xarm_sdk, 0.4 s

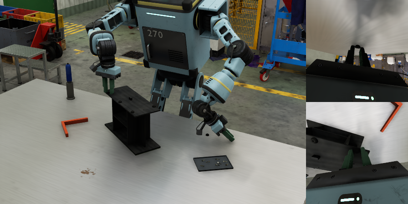R 579 -25 202, 0 0 -100, 0 -100 0, 24. L 388 521 18, -36 61 -71, -86 -51 0, 16. Base. Camera 1991 1031 966, -78 -45 -42, -50 86 1
right.set_servo_cartesian([579.1, -25.1, 202.5, 180.0, -0.1, 0.2])
right.set_gripper_position(184)
left.set_servo_cartesian([387.5, 521.1, 18.2, 179.7, 45.0, -59.8])
left.set_gripper_position(123)
base.move(0.0, 0.0, 0.0)

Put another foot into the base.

right.set_servo_cartesian([572.3, -26.2, 232.6, 183.7, -0.1, 0.2])
left.set_servo_cartesian([388.4, 515.1, 47.9, 179.6, 43.5, -60.1])
left.set_gripper_position(104)
base.move(0.1, 0.0, 0.0)
